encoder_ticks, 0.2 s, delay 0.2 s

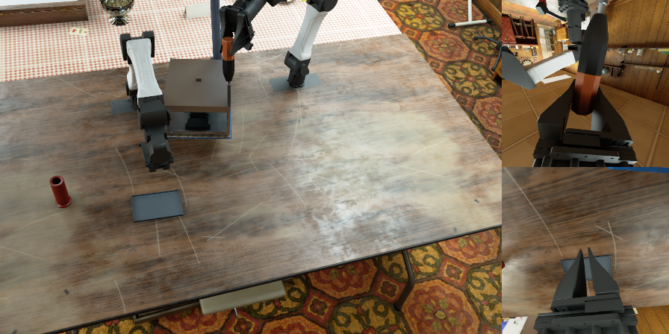R joints 0 24 84 72 90 0, 392 -300 845, 0 -1 -100, 0 100 -1, 11. L joints 68 -14 94 22 110 -7, 271 -52 1128, 66 -72 -21, 75 63 20, 34. Camera 1401 -410 2071, -58 25 -78, 29 95 9
2050,2317,3006,2872,3075,2049,11,2821,1893,3117,2303,3300,1966,34

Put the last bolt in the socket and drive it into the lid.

2050,2317,3006,2872,3075,2049,11,2846,1876,3155,2260,3347,1961,24
